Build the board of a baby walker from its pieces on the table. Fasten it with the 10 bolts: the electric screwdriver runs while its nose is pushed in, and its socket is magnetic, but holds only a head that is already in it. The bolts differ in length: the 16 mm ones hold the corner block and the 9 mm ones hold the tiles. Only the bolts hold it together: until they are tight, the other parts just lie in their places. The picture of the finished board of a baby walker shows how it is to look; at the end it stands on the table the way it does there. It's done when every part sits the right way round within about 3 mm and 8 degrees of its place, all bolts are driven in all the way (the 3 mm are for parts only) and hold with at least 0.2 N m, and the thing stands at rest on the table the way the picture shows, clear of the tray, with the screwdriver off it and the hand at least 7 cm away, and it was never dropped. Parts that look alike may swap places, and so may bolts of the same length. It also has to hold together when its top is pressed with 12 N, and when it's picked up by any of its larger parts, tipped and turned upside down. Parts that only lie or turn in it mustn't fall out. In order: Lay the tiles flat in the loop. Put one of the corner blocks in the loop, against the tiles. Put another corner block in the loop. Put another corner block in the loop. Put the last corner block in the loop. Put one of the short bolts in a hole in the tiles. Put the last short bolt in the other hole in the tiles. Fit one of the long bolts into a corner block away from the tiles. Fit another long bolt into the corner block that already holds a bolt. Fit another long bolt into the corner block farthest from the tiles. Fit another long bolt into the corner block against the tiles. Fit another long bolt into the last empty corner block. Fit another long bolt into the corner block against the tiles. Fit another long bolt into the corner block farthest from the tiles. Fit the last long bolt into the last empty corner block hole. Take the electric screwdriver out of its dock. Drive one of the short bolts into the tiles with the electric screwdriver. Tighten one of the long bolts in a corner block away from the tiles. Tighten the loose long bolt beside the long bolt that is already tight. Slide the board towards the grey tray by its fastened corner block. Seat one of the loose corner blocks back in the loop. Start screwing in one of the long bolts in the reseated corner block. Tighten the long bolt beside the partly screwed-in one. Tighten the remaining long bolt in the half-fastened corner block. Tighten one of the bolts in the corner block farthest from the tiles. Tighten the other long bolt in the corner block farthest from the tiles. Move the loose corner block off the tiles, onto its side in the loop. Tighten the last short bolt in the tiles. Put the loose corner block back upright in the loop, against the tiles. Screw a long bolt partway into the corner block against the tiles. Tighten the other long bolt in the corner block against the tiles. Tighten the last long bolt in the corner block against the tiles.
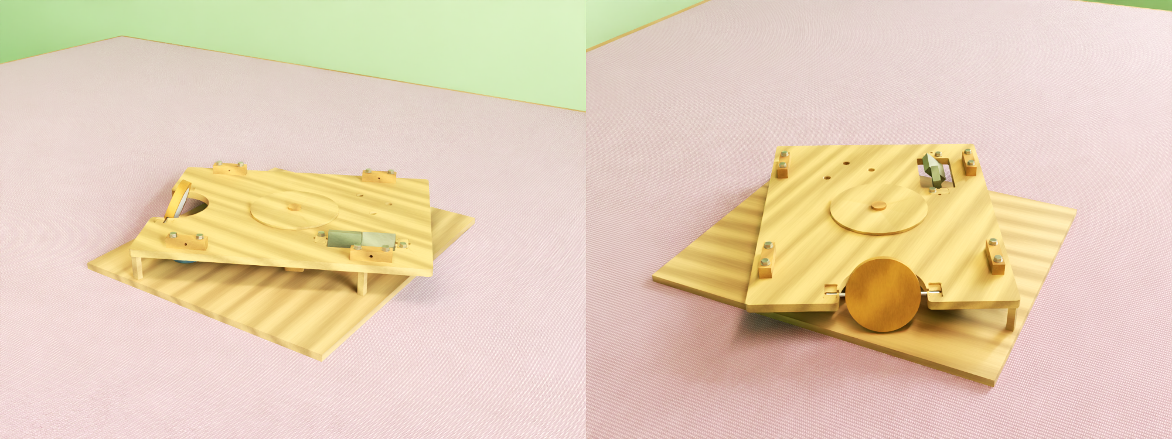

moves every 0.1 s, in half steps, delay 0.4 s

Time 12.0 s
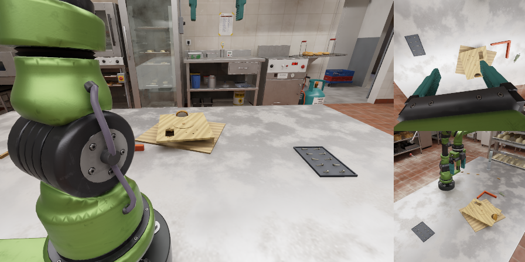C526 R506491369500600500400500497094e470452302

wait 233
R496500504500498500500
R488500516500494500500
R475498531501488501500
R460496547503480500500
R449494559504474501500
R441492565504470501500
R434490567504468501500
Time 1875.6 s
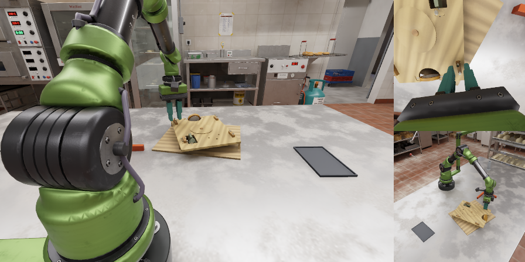C526 R473569413500600500408500462024e469474345

R500506500
R500504500
hold
hold
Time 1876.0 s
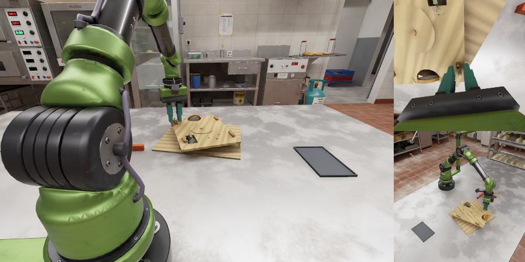C526 R473571413500600500408500462024e469475346

hold
hold
hold
hold
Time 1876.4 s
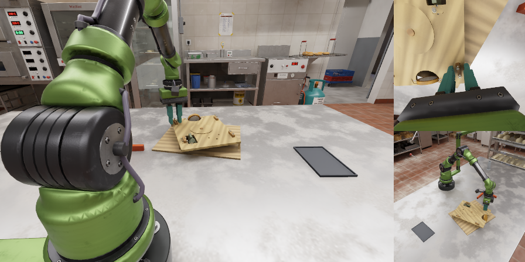C526 R473572413500600500408500462024e469475346

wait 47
R500500500500500500497
hold
hold
hold
R500500500500500500497
hold
R500500500500500500497
hold
R500500500500500500497
hold
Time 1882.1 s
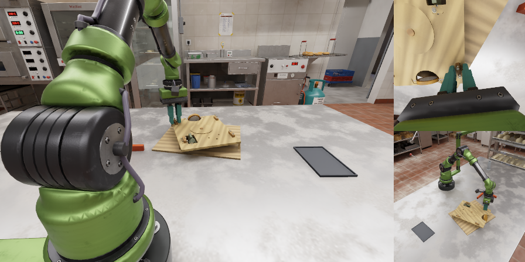C526 R473572413500600500408500462018e469475346

R500500500500500500497
hold
R500500500500500500497
hold
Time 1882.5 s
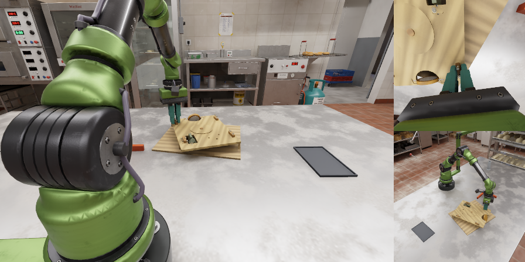C526 R473572413500600500408500462012e469475346

hold
hold
hold
hold
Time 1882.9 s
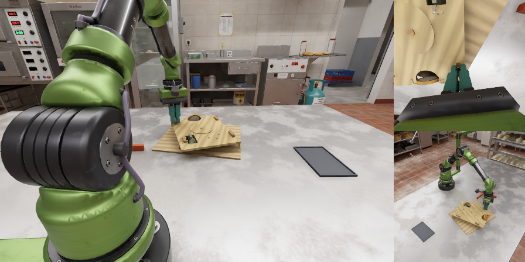C526 R473572413500600500408500462009e469475346

hold
hold
hold
R500500500500502500500
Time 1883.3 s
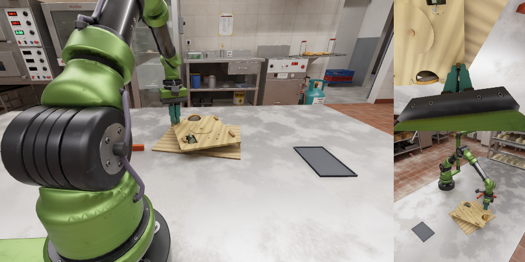C526 R473572413500600500408500462009e469475346

R500500500500504500500
R500500500500506500500
R501502499500508500500
R501500499500508500500
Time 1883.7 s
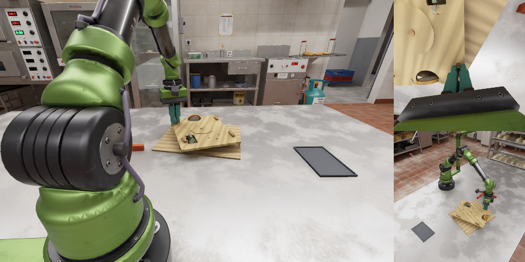C526 R473572413500600500408500462009e469475346

R500500497500510500500
R499500499500510500500
R499500499500508500500
R499500499500508500500
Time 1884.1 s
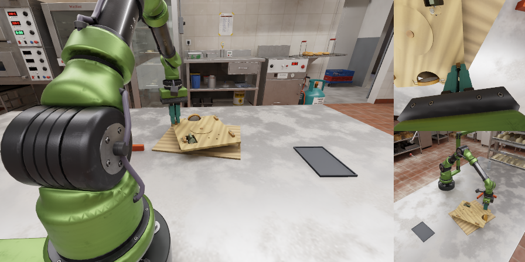C526 R473572413500600500406500465009e469475346

R499500499500506500500
hold
hold
hold
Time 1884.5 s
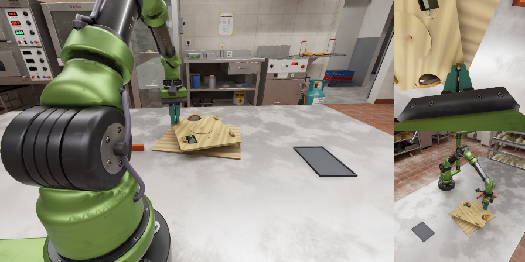C526 R473572413500600500404500472009e469475346

hold
hold
hold
hold
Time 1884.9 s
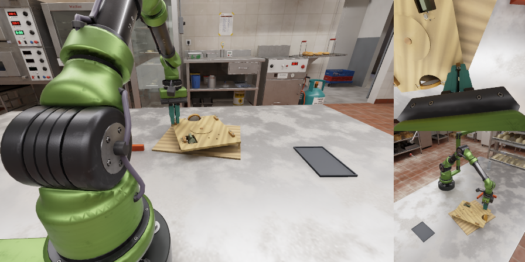C526 R473572412500600500403500475009e468475346

R500500497
hold
R500500500
hold
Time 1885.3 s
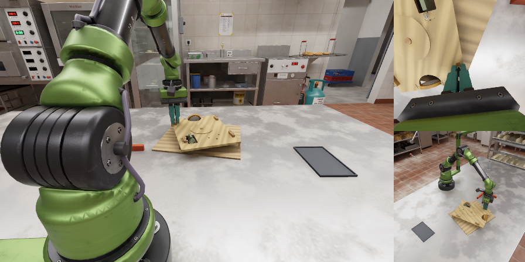C526 R473572412500600500403500475009e468475346

hold
hold
hold
hold
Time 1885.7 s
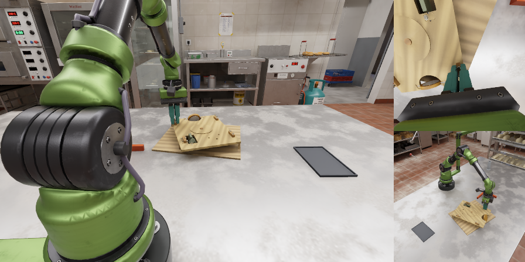C526 R473572412500600500403500475009e468475346

hold
hold
hold
hold
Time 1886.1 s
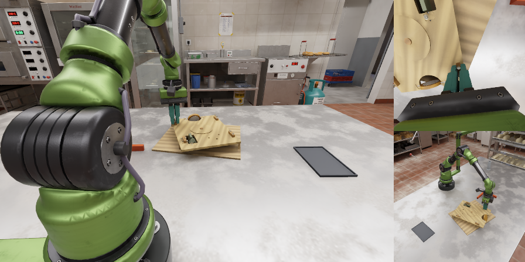C526 R473572412500600500403500475009e468475346

hold
hold
hold
hold
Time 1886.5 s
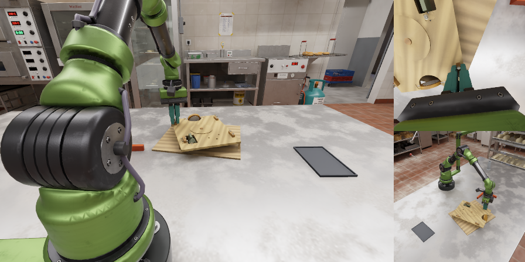C526 R473572412500600500403500475009e468475346

hold
hold
hold
hold
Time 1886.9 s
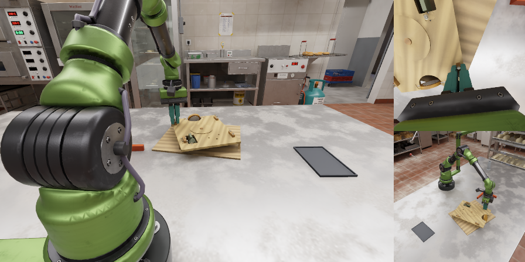C526 R473572412500600500403500475009e468475346

hold
hold
hold
hold
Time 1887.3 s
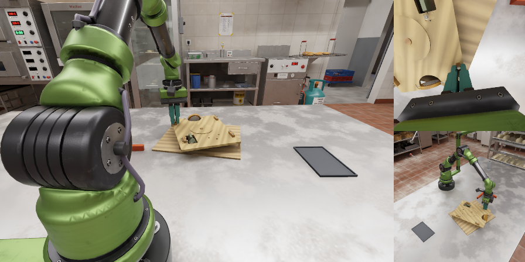C526 R473572412500600500403500475009e468475346

hold
hold
hold
hold
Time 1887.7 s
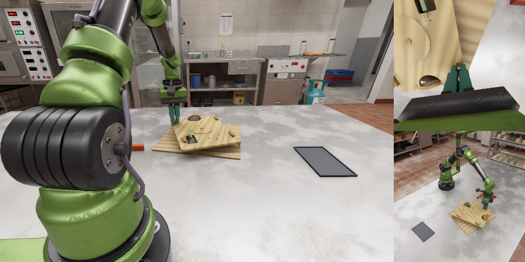C526 R473572412500600500403500475009e468475346

hold
hold
hold
hold
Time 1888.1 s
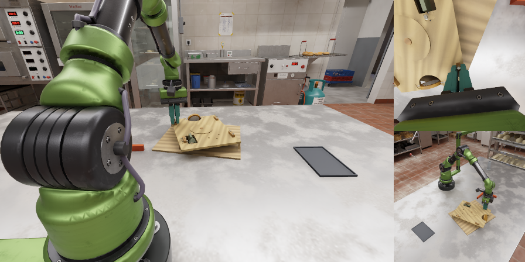C526 R473572412500600500403500475009e468475346

hold
hold
hold
hold
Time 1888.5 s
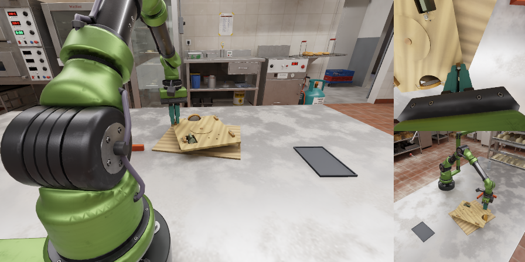C526 R473572412500600500403500475009e468475346

hold
hold
hold
hold
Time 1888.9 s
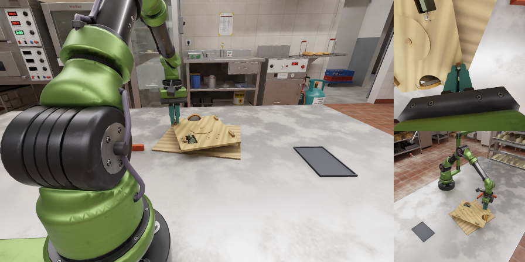C526 R473572412500600500403500475009e468475346

hold
hold
hold
hold
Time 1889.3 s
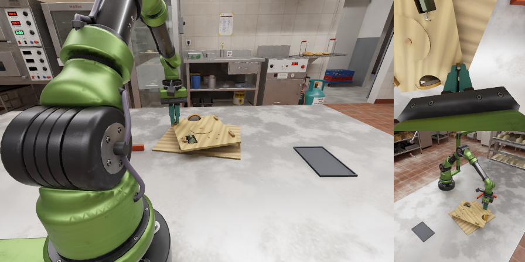C526 R473572412500600500403500475009e468475346

hold
hold
hold
hold
hold
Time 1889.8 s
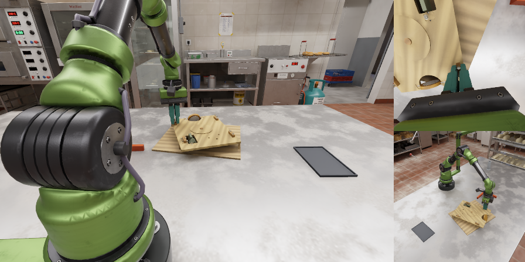C526 R473572412500600500403500475009e468475346

hold
hold
hold
hold
hold
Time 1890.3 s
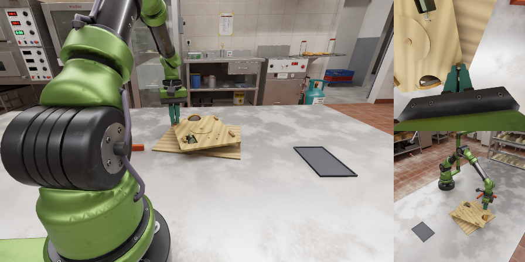C526 R473572412500600500403500475009e468475346

hold
hold
R500500500500500500511
hold
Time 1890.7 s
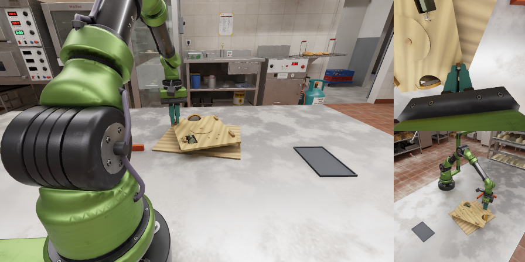C526 R473572412500600500403500475009e468475346

hold
hold
hold
hold
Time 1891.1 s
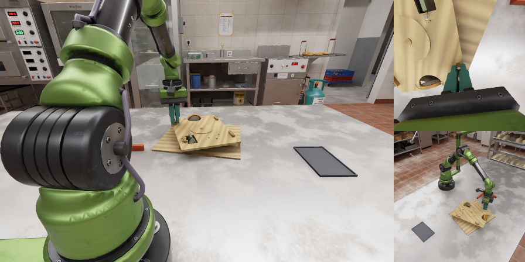C526 R473572412500600500403500475009e468475346

hold
hold
hold
hold
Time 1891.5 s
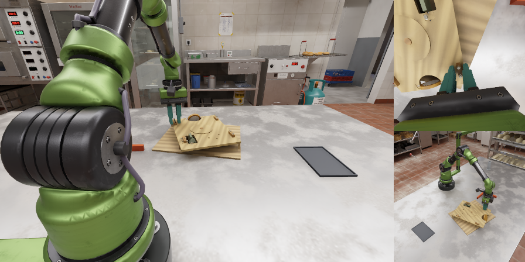C526 R473572412500600500403500475020e468475346

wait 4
R501496499
R501492499
R501488499
R500484500
R500482500
R500482500
R501488501
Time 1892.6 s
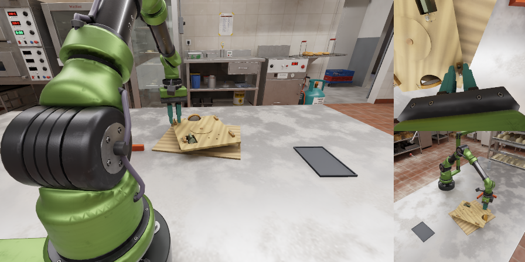C526 R473571412500600500403500475020e468474345

R501492501
hold
hold
hold
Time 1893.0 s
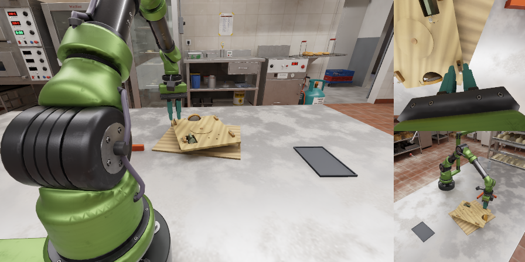C526 R473568412500600500403500475020e468473344

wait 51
R501500499500500500497
R501504496
R501508490
R502510489
R504510490
R501506493
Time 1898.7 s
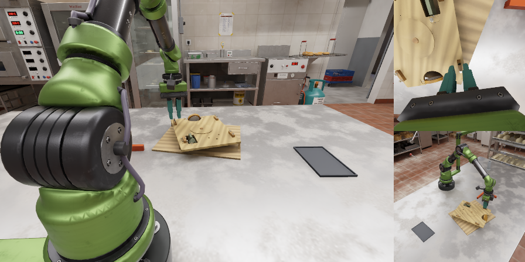C526 R473567412500600500403500475020e468473344

R500504497500500500497
hold
hold
hold
